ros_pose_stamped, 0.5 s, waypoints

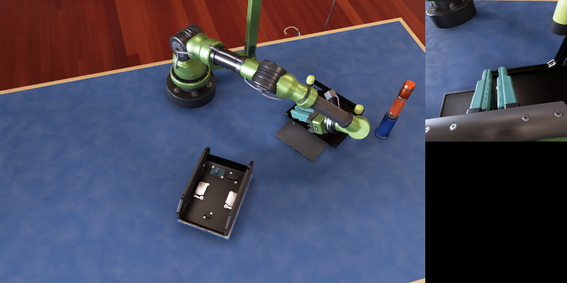R 215 303 38, -76 -48 -44, -54 84 0, 11. Camera 962 -178 1086, -55 15 -82, 26 97 0
pose: {position: {x: 0.2146, y: 0.3027, z: 0.0384}, orientation: {x: 0.237, y: -0.814, z: 0.148, w: 0.509}}
gripper: {position: 0.0111}

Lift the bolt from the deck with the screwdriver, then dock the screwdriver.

pose: {position: {x: 0.2148, y: 0.3026, z: 0.0532}, orientation: {x: 0.234, y: -0.815, z: 0.146, w: 0.510}}
gripper: {position: 0.0367}
